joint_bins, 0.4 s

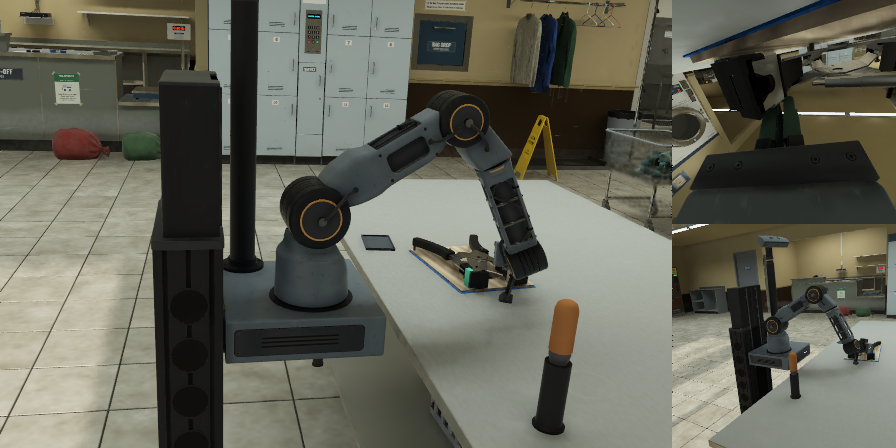R joints -3 50 103 103 66 28, 564 195 73, 31 91 -27, -95 32 0, 5. Torso joints 430. Base. Camera -151 -1150 567, 20 93 -29, 98 -20 5

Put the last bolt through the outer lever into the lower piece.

128 128 127 128 128 129 0 128 128 128 128
